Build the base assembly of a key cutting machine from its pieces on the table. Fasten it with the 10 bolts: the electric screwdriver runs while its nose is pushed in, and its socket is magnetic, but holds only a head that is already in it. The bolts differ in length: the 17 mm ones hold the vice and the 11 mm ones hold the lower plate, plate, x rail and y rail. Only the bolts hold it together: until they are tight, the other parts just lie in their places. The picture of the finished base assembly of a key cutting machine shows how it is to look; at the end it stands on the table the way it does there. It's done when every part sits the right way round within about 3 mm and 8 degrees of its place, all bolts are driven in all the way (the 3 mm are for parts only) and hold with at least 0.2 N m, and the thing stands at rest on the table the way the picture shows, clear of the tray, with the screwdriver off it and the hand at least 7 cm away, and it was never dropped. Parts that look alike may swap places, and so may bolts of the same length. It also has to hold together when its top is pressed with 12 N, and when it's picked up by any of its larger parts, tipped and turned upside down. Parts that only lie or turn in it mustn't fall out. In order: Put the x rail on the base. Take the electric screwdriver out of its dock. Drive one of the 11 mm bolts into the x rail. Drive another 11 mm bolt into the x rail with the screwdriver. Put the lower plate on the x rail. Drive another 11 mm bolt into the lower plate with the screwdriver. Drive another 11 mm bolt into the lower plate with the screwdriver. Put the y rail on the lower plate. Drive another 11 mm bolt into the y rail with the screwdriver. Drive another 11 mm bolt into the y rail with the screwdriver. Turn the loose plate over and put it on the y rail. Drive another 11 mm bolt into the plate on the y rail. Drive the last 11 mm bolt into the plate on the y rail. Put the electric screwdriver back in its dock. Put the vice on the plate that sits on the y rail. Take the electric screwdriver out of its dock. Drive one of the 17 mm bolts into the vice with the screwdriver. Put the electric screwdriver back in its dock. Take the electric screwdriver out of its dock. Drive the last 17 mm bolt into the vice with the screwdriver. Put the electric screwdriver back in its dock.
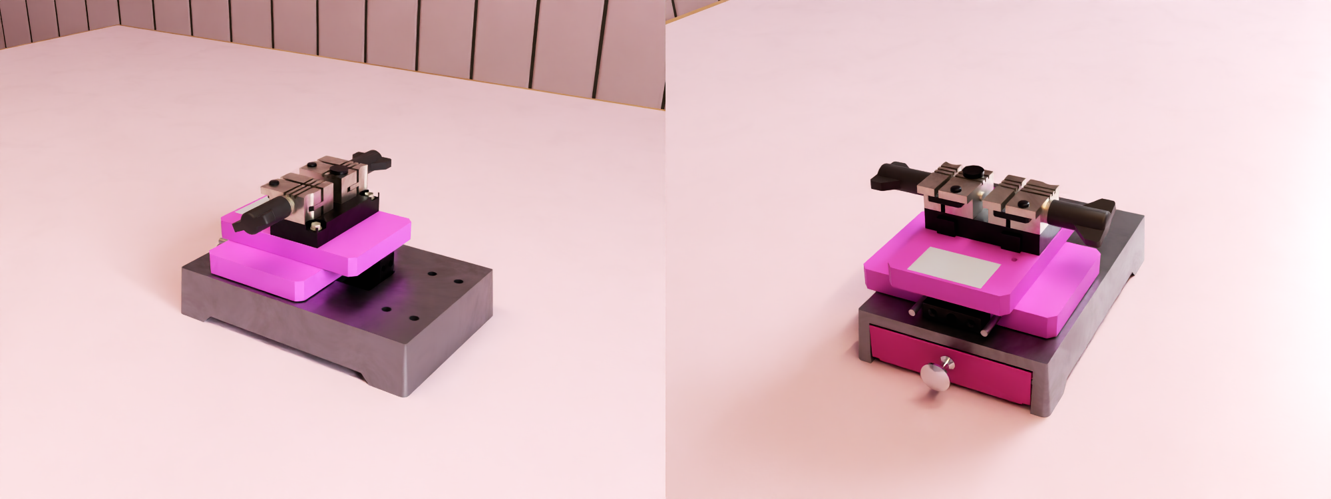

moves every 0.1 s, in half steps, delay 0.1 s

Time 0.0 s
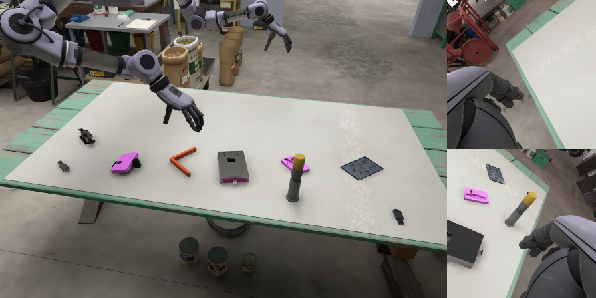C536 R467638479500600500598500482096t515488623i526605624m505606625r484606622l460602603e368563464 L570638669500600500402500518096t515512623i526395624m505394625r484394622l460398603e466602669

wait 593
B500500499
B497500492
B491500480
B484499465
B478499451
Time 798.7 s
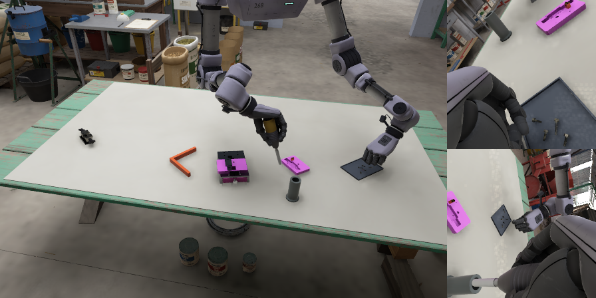C536 R542649472536585462582490556019t515529624i522564626m505562625r488555622l470557609e487628549 L647698503500600500587500550000t512452606i521454608m505457574r489460566l473462559e626619573

hold
Rt505539482
hold
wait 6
L500496500
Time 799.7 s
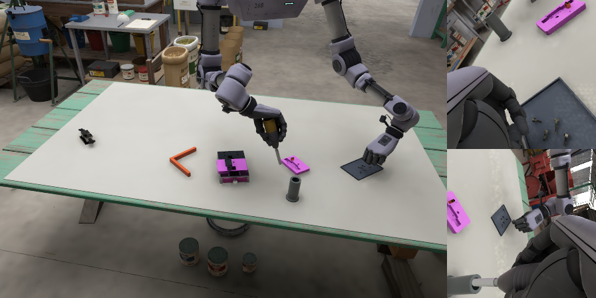C536 R542649472536585462582490556019t516529624i522564626m505562625r488555622l470557609e487628549 L647698503500600500587500550000t512452606i521454608m505457574r489460566l473462559e626619573

L500492500
L500490500
L500488498
L500488498
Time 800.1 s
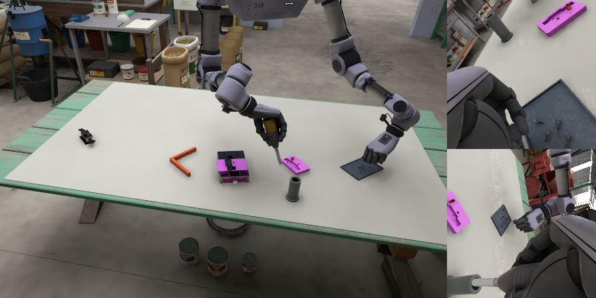C536 R542649472536585462582490556019t516529624i522564626m505562625r488555622l470557609e487628549 L647696503500600500586500550000t512452606i521454608m505457574r489460566l473462559e626619574

L501488498
L502490500
hold
hold
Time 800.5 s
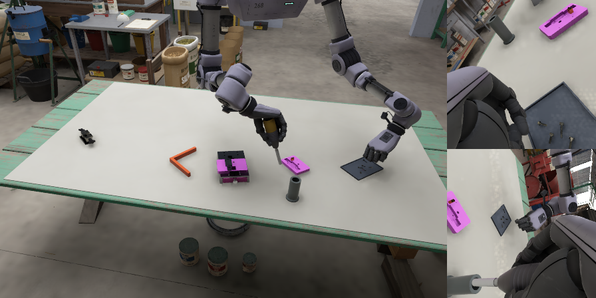C536 R542649472536585462582490556019t516529624i522564626m505562625r488555622l470557609e487628549 L647694503500600500586500550000t512452606i521454608m505457574r489460566l473462559e626620575

L500500498
Rt504539482
hold
hold
B500500497
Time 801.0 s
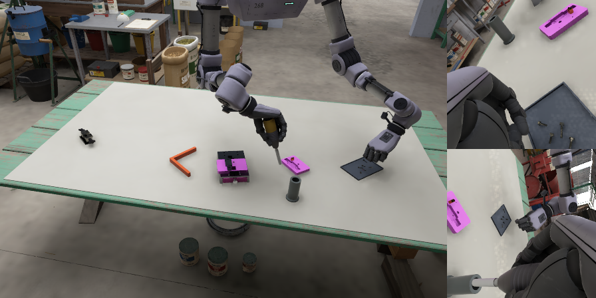C536 R542649472536585462582490556019t515529624i522564626m505562625r488555622l470557609e487628549 L647694503500600500587500550000t512452606i521454608m505457574r489460566l473462559e626620575

B500500485
B500500468
B500499451
B500499442
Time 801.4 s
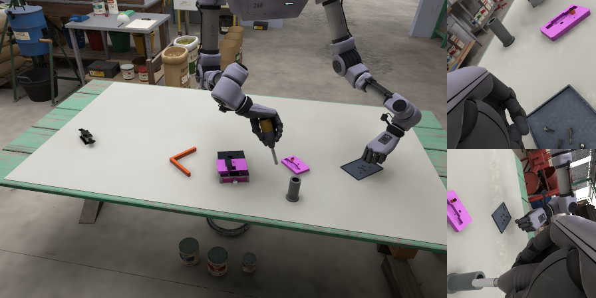C536 R537650472535585460585490552019t515529624i522564626m505562625r488555622l470557609e485628552 L643694498500600500589500546000t512452606i521454608m505457574r489460566l473462559e626620571

B500499440
Rt505539482 B499500445
B499500460
B500500477
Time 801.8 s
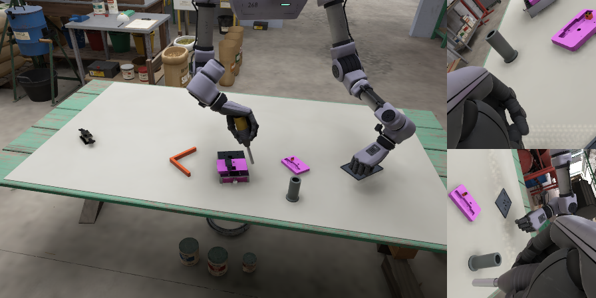C536 R517649474527585455593490537019t515529624i522564626m505562625r488555622l470557609e479628562 L625694482500600500595500530000t512452606i521454608m505457574r489460566l473462559e621620556

hold
hold
hold
hold
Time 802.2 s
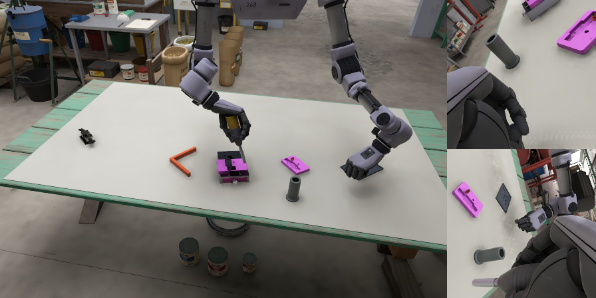C536 R512649475525585454594490533019t515529624i522564626m505562625r488555622l470557609e478628564 L621694478500600500597500526000t512452606i521454608m505457574r489460566l473462559e620620553

hold
hold
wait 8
Rt506539483
hold
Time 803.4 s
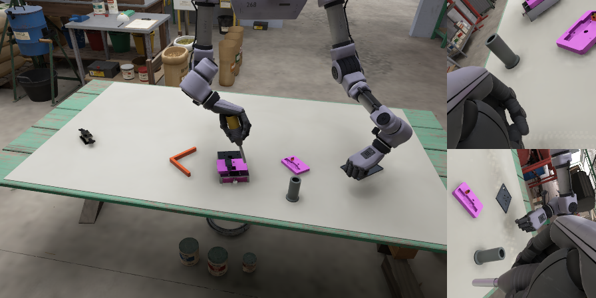C536 R512649475525585454594490533019t515529624i522564626m505562625r488555622l470557609e479628564 L621694478500600500596500526000t512452606i521454608m505457574r489460566l473462559e620620553

Rt506539482
hold
hold
Rt505539482 L500500500500496500500i500496502
L502500501500490500500t503508503i501492502
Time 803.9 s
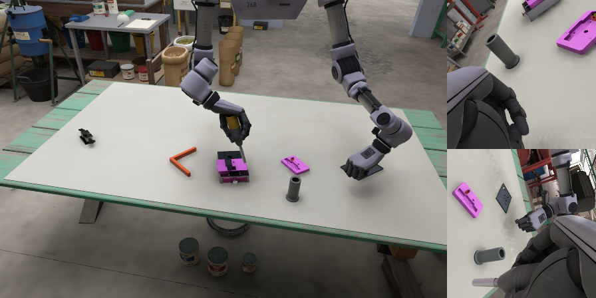C536 R512649475525585454594490533019t516529625i522564626m505562625r488555622l470557609e479628564 L621694478500600500596500526000t512452606i521454608m505457574r489460566l473462559e620620553

L506500507500478500500t502512503i501489502
L510502510500464500500t502513503i501488502
R500498500 L513504513500452500500t502512503
L514504515498442500500t502505501
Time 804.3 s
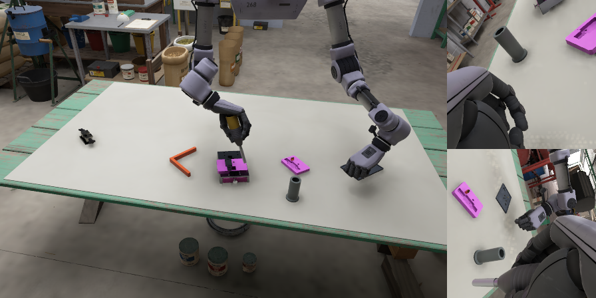C536 R512649475525585454594490533019t515529625i522564626m505562625r488555622l470557609e479628564 L622694480500600500591499541000t513460608i522445609m505457574r489460566l473462559e621621559

L512504516498438500500t502502500
L512504518500436500500
L512502518498436500500
L514502517498436500500
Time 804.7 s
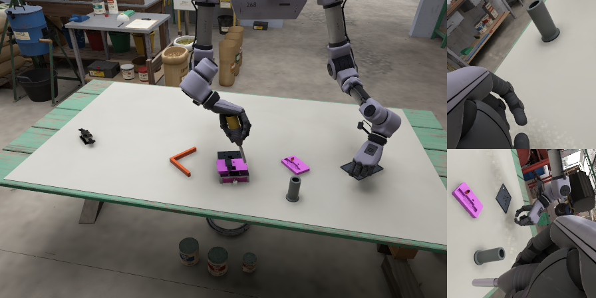C536 R512649475525585454594490533019t515529625i522564626m505562625r488555622l470557609e479628564 L625694483500600501564499577001t515465608i522442610m505457574r489460566l473462559e621624574

L514502517500436500500
L514502515500436498500
L513502513500436498500
L512502516500438498500
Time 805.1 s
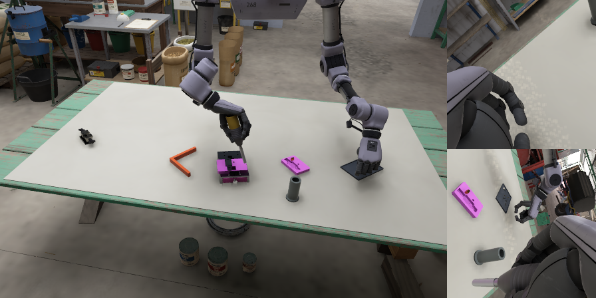C536 R512649475525585454594490533019t515529625i522564626m505562625r488555622l470557609e479628564 L629695487500600500521500598001t516465608i522442610m505457574r489460566l473462559e615626585

L512502516500436498500
L512500518500436498500
L514498515500436498500
L514498515500436498500
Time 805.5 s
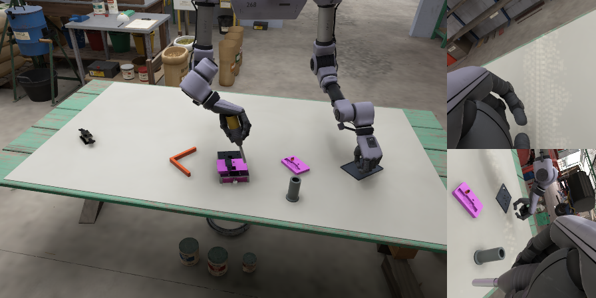C536 R512649475525585454594490533019t515529625i522564626m505562625r488555622l470557609e479628564 L631695490499600500474500596001t516465608i522442610m505457574r489460566l473462559e607627590

L512502516501436498500
L512502516501438498500
L514502515502436500500
L514502517502436500500
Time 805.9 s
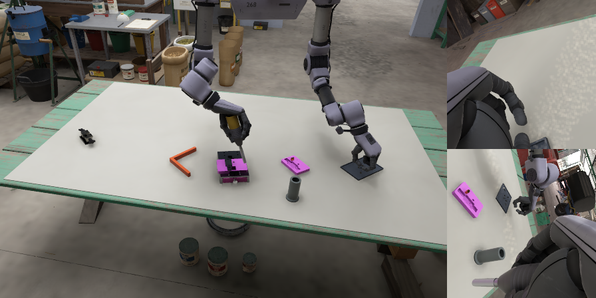C536 R512649475525585454594490533019t515529625i522564626m505562625r488555622l470557609e479628564 L634694494500600500433500574001t516465608i522442610m505457574r489460566l473462559e600628589

L516502517501436498500
L516502515501436498500
L516504515502436500500
L516504515502436500500
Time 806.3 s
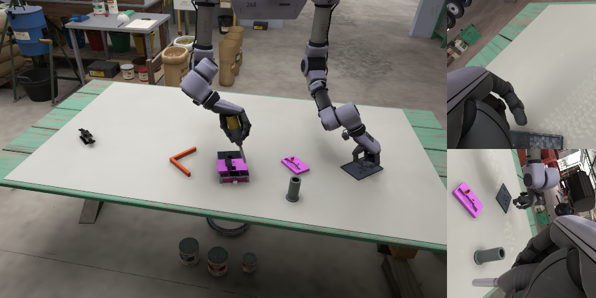C536 R512649475525585454594490533019t515529625i522564626m505562625r488555622l470557609e479628564 L638695497500600499406500535001t516465608i522442610m505457574r489460566l473462559e596628584

L516508517502434500500
L514510517502436500500
L514508515502436500500
L511506514502436501500
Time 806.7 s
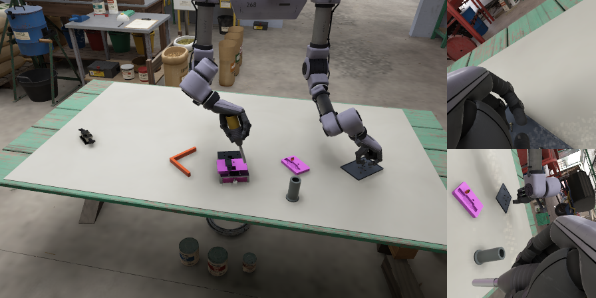C536 R512649475525585454594490533019t515529625i522564626m505562625r488555622l470557609e479628564 L641696501500600499401500487001t516465608i522442610m505457574r489460566l473462559e597628575

L514504515502436501500
L514502517504438499500
L514502517504438499500
L511502514502436501500
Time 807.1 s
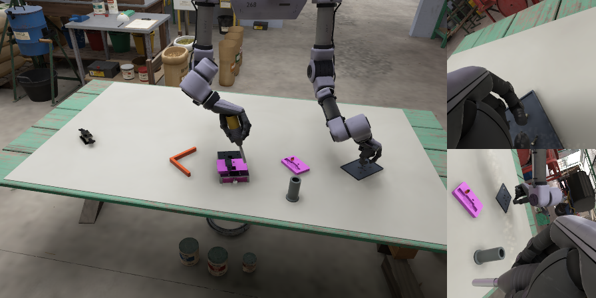C536 R512649475525585454594490533019t515529625i522564626m505562625r488555622l470557609e479628564 L644697504501600499418500443001t516465608i522442610m505457574r489460566l473462559e600627566

L513502513500436502500
L516502515500438502500
L516502517502440501500
L513500513502446501500
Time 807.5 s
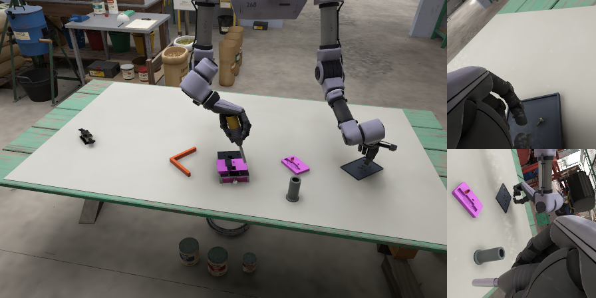C536 R512649475525585454594490533019t515529625i522564626m505562625r488555622l470557609e479628564 L647698508501600499452499412001t516465608i522442610m505457574r489460566l473462559e606624557

L509498510502458501500
L504498507500472502500
L503500503500484502500
hold
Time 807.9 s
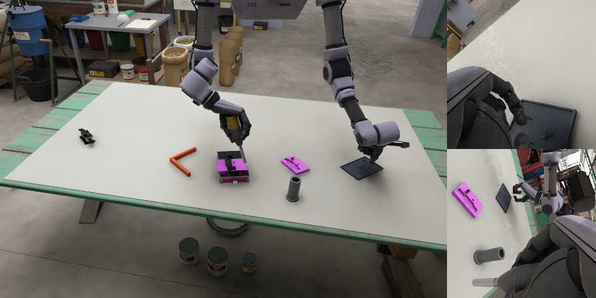C536 R512649475525585454594490533019t515529625i522564626m505562625r488555622l470557609e479628564 L649698510500600500483500402001t516465608i522442610m505457574r489460566l473462559e612622554

hold
L500500500500500500500
hold
hold
hold
hold
hold
hold
Rm500488495
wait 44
L498500499500506500500
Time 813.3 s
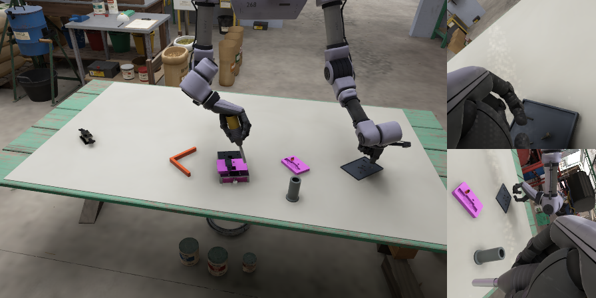C536 R512649475525585454594490533019t515529625i522564626m505562625r488555622l470557609e479628564 L649698510500600500486500401001t516465608i522442610m505457574r489460566l473462559e613622553

L495500497500514500500
L490500494500528500500
L488500493500540500500
L484502491500550500500
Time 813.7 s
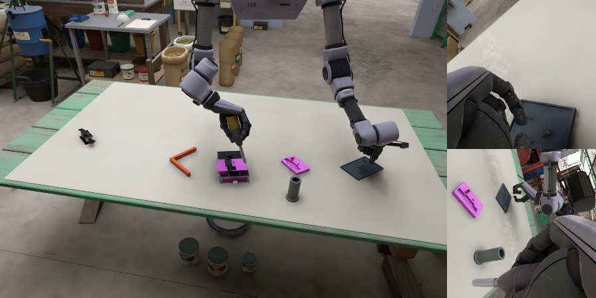C536 R512649475525585454594490533019t515529625i522564626m505562625r488555622l470557609e479628564 L648698510500600500475500403001t516465608i522442610m505457574r489460566l473462559e611622554

L482500492498560499500
L479500490498564499500
L480502492500564500500
L479500490500564500500
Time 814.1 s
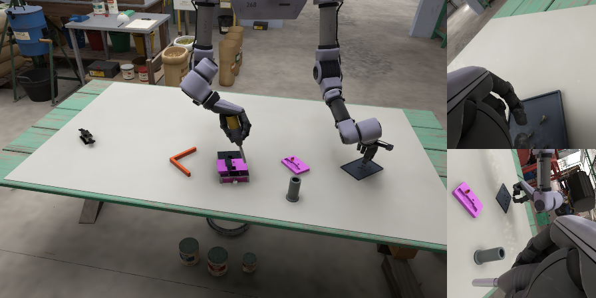C536 R512649475525585454594490533019t515529625i522564626m505562625r488555622l470557609e479628564 L645698508500600500437500422001t516465608i522442610m505457574r489460566l473462559e603626562

L479500490498564499500
L482500492498560499500
L486502493500550498500
L490500494500538500500
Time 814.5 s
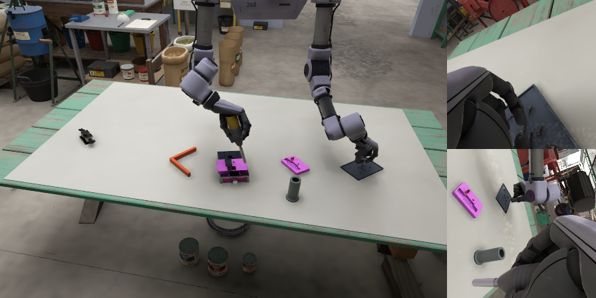C536 R512649475525585454594490533019t515529625i522564626m505562625r488555622l470557609e479628564 L640698506500600500409500460001t516465608i522442610m505457574r489460566l473462559e597628572

L493500496498526500500
L498500499498512500500
hold
hold
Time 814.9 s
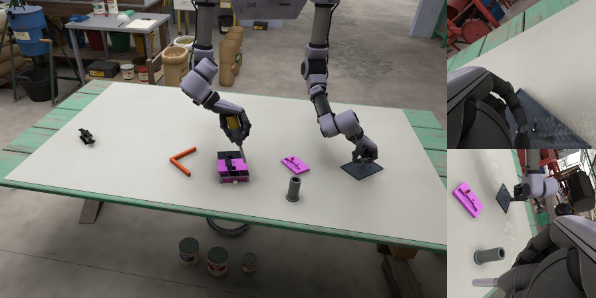C536 R512649475525585454594490533019t515529625i522564626m505562625r488555622l470557609e479628564 L639698505500600500402500479001t516465608i522442610m505457574r489460566l473462559e595628577

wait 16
Rm500488494
hold
hold
hold
hold
hold
hold
hold
hold
hold
hold
hold
hold
hold
hold
hold
L500502498
L499508496
L501518494
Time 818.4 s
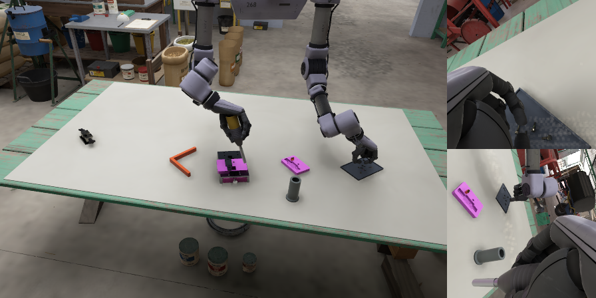C536 R512649475525585454594490533019t515529625i522564626m505562625r488555622l470557609e479628564 L639698505500600500402500479001t516465608i522442610m505457574r489460566l473462559e595628576

L503530493
L504534493
L502530491
L501524494
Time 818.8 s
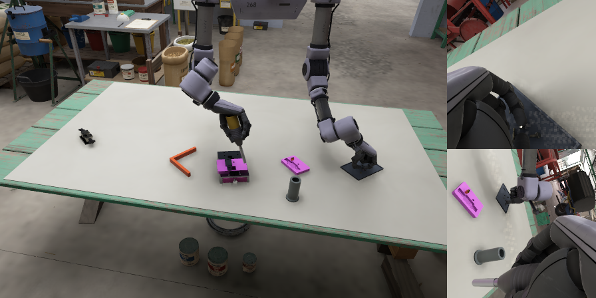C536 R512649475525585454594490533019t515529625i522564626m505562625r488555622l470557609e479628564 L640705504500600500402500479001t516465608i522442610m505457574r489460566l473462559e596628573

L499520496
L500512498
L500508500
hold
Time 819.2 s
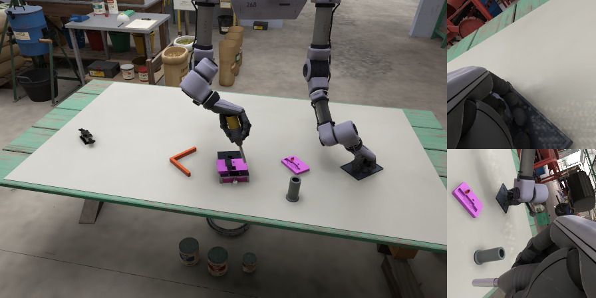C536 R512649475525585454594490533019t515529625i522564626m505562625r488555622l470557609e479628564 L640708503500600500402500479001t516465608i522442610m505457574r489460566l473462559e596627570

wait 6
L500502500
hold
L500504500
Lt500499500i500501500
L498502500t500495500i500505500
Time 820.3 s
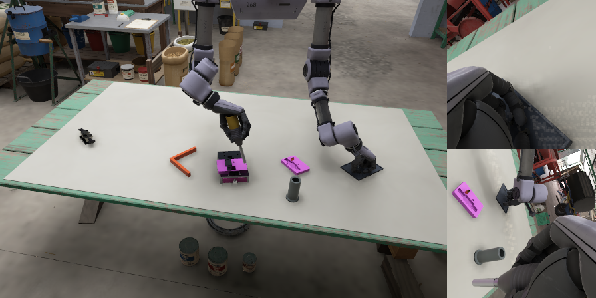C536 R512649475525585454594490533019t515529625i522564626m505562625r488555622l470557609e479628564 L640709503500600500402500479001t516465608i522442609m505457574r489460566l473462559e596627570

hold
Li500504500
L500502500t500497501i500504501
hold
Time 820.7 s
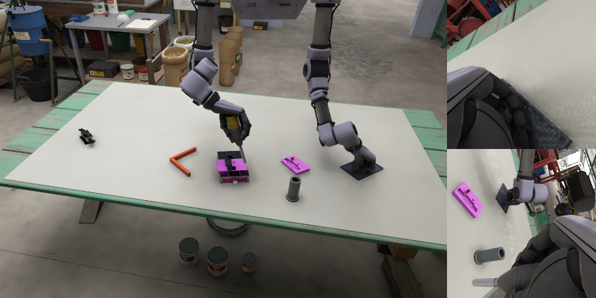C536 R512649475525585454594490533019t515529625i522564626m505562625r488555622l470557609e479628564 L640709503500600500402500479000t516461608i521447609m505457574r489460566l473462559e596627570

Lt500502500i500500501
Lt501499498i500501498m500500499r500500499l500500499
Lt501498498i500503497m500500497r500500497l500500497
hold
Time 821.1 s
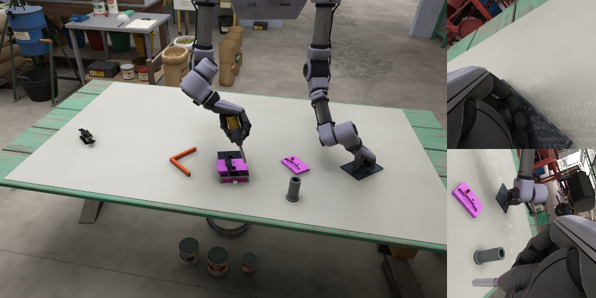C536 R512649475525585454594490533019t515529625i522564626m505562625r488555622l470557609e479628564 L640709503500600500402500479000t516461608i521448609m505456574r489460566l473462559e596627570

Lt500497499m500500497r500500497
Lm500500497r500500497l500500498
L500500500m500500497r500500497l500500498
L500496502m500500497r500500497l500500498
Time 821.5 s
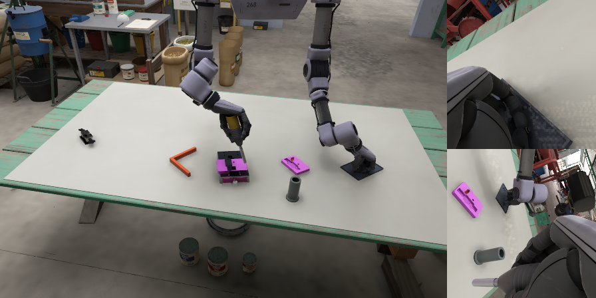C536 R512649475525585454594490533019t515529625i522564626m505562625r488555622l470557609e479628564 L640709503500600500402500479000t515460607i521448609m505456570r489460562l473462556e596627570

L499488502m500500497r500499497l500499498
L498478500m500500497
L500470498m500499498l500499498
L500466498m500499498r500499499l500499499
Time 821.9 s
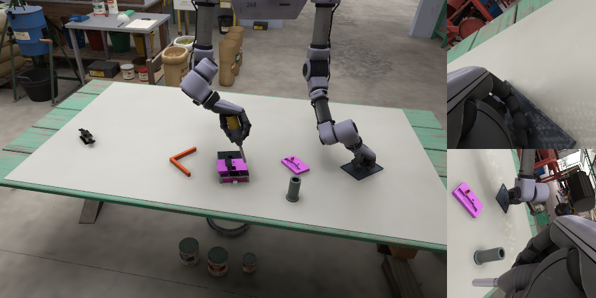C536 R512649475525585454594490533019t515529625i522564626m505562625r488555622l470557609e479628564 L639706504500600500402500479000t515460607i521449609m505456566r488459559l473461553e596628572

L500472498l500499499
L498484500502500500500r500499499
L498492500
hold
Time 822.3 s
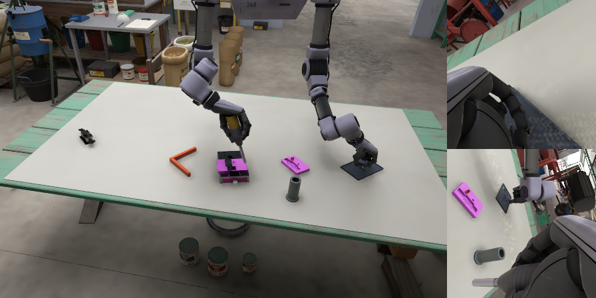C536 R512649475525585454594490533019t515529625i522564626m505562625r488555622l470557609e479628564 L639701503500600500402500479000t515460607i521449609m505455564r488458558l472460552e595628574

hold
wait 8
Lt502498500
hold
Li500503498
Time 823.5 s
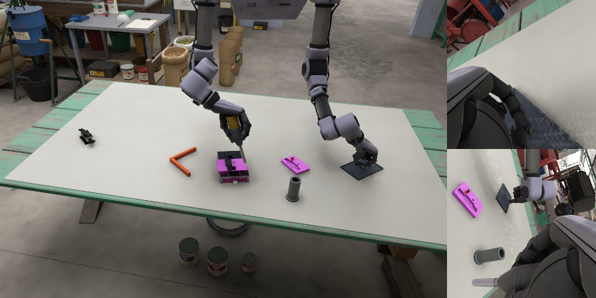C536 R512649475525585454594490533019t515529625i522564626m505562625r488555622l470557609e479628564 L639700503500600501402500479000t515460607i521449609m505455564r488458557l472460552e595628574

Lt501498499
hold
hold
hold
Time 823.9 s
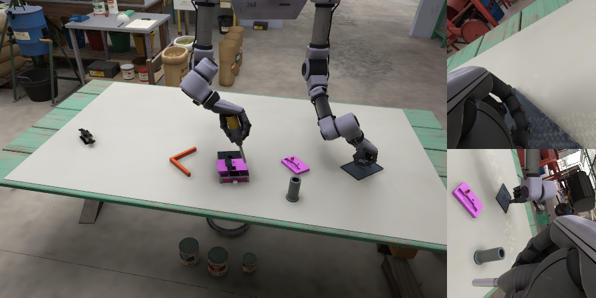C536 R512649475525585454594490533019t515529625i522564626m505562625r488555622l470557609e479628564 L639700503500600501402500479000t516460607i521449609m505455564r488458557l472460552e595628574

hold
hold
hold
hold
hold
hold
hold
hold
hold
hold
Li500504498
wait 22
Lt501498500
hold
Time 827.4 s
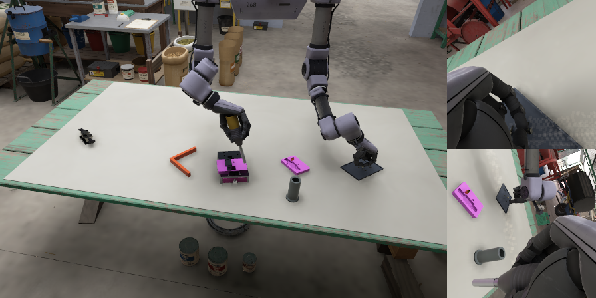C536 R512649475525585454594490533019t515529625i522564626m505562625r488555622l470557609e479628564 L639700503500600501402500479000t516460607i521449609m505455564r488458557l472460552e595628574

hold
hold
Lt501498499
hold
R503498497500502498500 L497498495499504502500
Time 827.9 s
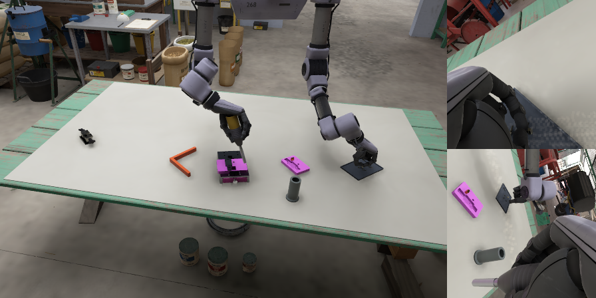C536 R512649475525585454594490533019t515529625i522564626m505562625r488555622l470557609e479628564 L639700503500600501402500479000t516460608i521449609m505455564r488458557l472460552e595628574

R511498493499504494500 L491496490500508508500
R528502487497506486500 L479490480500516516500
R544506477493508477500 L470482468500524525500
R555508471490512467500 L460476458497532533500
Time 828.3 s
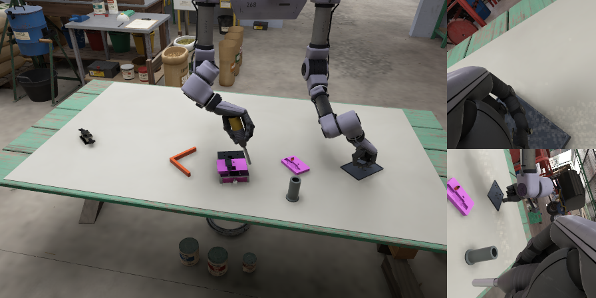C536 R517650473530582451594483530019t515529625i522564626m505562625r488555622l470557609e480628564 L636699500491600501401491488000t516460608i521449609m505455564r488458557l472460552e595628574

R564508467489514461500 L453470449494538538500
R568506466489512460500 L449470448490542537500
R569508461491512459500 L447472449488544536500
R565510460491512461500 L442478446483544535500
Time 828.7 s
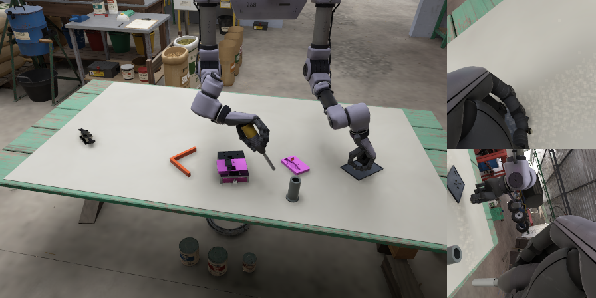C536 R531651465546567442588459524019t515529625i522564626m505562625r488555622l470557609e485628565 L624693490466594502408466517000t516460608i521449609m505455564r488458557l472460552e596628572

R561510461491510463500 L441484440477546534500
R553510465493506471500 L439488438470546531500
R542512470495504481500 L439488440468544530500
R531512476498502490500 L439486440465540525500
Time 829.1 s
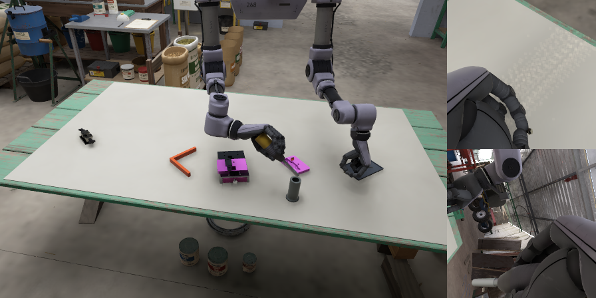C536 R544654457557552436578441521019t515529625i522564626m505562625r488555622l470557609e490627560 L611689477445584502429453553000t516460608i521449609m505455564r488458557l472460552e598627569

R522512480 L439484440460538522500
R513510485 L433486442457534518500
R506506490500500500500 L434486444454530515500
R501502496 L434482445453524511500
